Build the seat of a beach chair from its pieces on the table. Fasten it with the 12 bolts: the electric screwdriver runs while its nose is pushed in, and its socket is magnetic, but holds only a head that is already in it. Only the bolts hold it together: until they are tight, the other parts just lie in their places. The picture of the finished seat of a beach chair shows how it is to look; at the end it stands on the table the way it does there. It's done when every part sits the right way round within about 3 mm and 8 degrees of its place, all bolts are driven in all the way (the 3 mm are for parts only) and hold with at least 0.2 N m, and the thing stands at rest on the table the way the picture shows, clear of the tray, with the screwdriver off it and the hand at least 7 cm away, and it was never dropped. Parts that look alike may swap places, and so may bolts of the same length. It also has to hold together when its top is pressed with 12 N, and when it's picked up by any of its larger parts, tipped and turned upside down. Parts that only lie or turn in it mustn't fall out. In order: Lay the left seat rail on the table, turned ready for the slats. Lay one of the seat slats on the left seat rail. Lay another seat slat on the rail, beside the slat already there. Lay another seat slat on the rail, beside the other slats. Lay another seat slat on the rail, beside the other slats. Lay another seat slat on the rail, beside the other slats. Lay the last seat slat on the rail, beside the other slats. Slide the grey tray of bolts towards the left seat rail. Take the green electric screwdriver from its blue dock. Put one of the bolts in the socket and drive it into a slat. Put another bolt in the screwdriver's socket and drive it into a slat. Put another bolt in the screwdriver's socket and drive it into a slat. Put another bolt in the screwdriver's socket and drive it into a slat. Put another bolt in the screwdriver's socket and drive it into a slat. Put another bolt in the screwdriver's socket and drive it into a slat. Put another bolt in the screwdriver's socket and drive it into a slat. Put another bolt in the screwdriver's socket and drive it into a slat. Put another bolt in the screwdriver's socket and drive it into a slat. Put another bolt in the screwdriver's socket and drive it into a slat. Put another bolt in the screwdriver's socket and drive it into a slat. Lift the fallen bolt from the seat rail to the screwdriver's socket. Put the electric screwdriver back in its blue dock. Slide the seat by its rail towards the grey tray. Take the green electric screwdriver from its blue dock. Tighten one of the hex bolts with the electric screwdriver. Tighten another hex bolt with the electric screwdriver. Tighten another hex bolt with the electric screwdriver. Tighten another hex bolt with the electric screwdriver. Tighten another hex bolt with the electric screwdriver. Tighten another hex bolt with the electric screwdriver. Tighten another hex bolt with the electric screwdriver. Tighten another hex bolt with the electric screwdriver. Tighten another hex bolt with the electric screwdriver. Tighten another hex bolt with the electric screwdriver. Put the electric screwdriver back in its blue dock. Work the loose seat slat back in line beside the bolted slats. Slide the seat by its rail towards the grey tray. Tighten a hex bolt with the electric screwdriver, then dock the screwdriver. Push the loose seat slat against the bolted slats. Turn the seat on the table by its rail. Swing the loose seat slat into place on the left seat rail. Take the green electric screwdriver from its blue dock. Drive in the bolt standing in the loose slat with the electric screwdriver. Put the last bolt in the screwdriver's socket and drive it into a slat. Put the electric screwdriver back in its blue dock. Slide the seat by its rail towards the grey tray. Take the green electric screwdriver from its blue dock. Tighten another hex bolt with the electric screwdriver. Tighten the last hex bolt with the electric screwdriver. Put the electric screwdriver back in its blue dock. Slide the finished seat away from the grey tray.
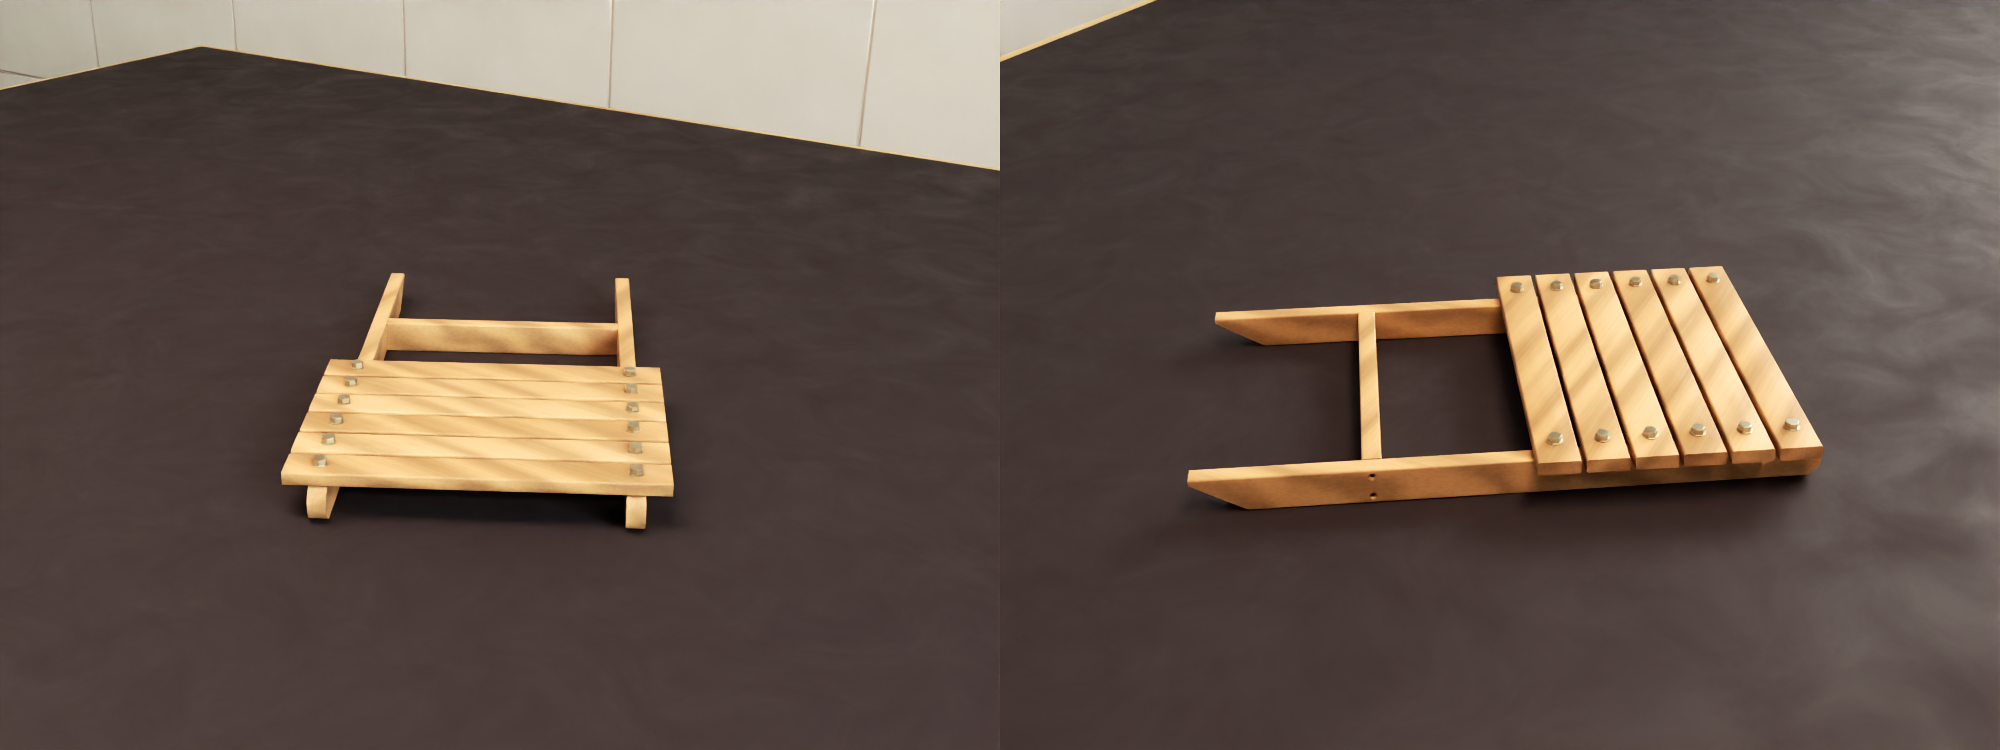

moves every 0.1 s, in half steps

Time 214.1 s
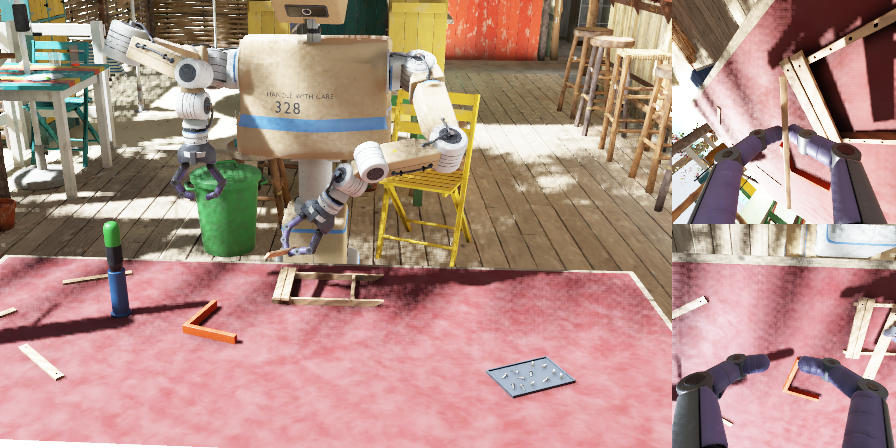C522 R419654662500600499600500494027t500478630i500521630e377564688 L473685657437578503567556452000t500510644i500494643e568623672

L525516507536446475500
L523518508526458481500
L525528507515476489500
L522538506507490496500
L512538505e504512507
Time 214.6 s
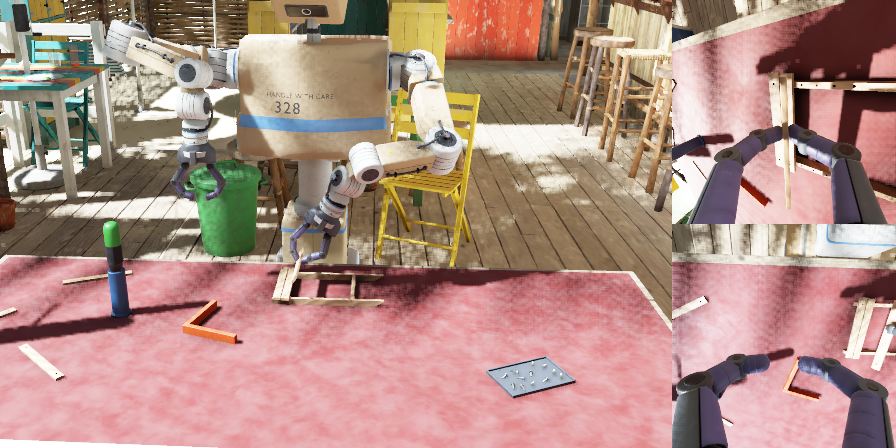C522 R419654662500600499600500494027t500478630i500521630e377564688 L479692659450587503586550495000t500510644i500494643e566625673

L501530502
L497516502
hold
hold
hold
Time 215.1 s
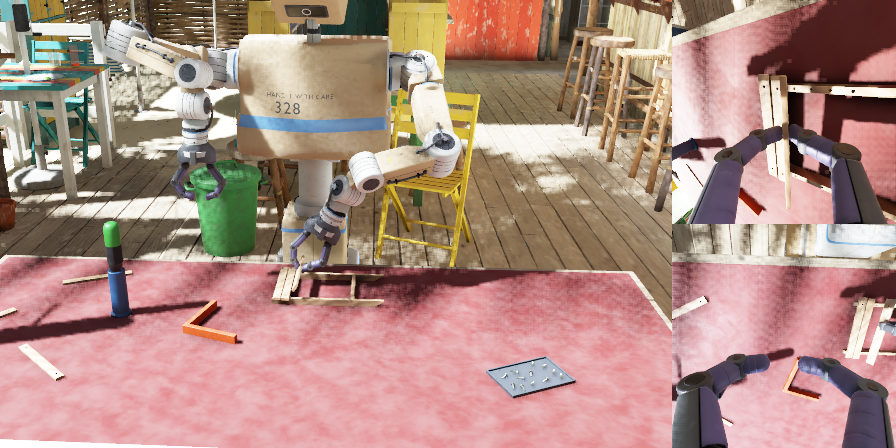C522 R419654662500600499600500494027t500478630i500521630e377564688 L479697659450587503586550495000t500510644i500494643e565627674

hold
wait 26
L501502502
L500516500
L500526500500498500500
L501524502
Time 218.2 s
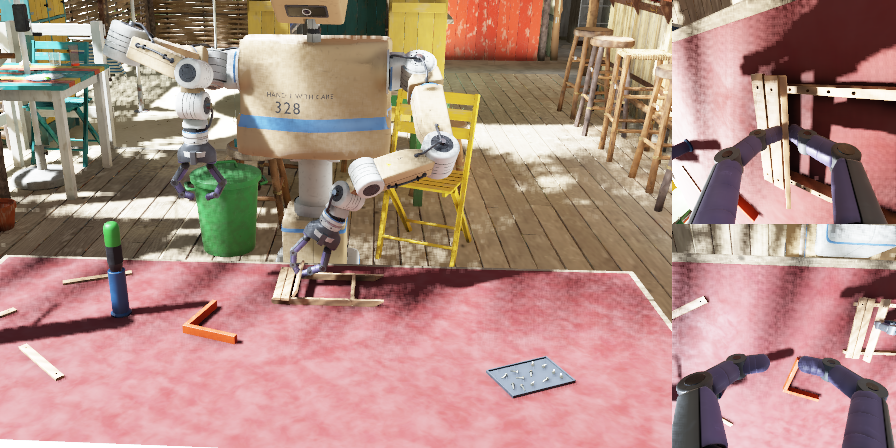C522 R419654662500600499600500494027t500478630i500521630e377564688 L479701658450587503587550496000t500510644i500494643e565628674

L501518502500500500500t500489495i500515493
L501508502t500498499i500503499
Lt500502500i500498500
Lt500504500i500497500
Lt500505500i500496500
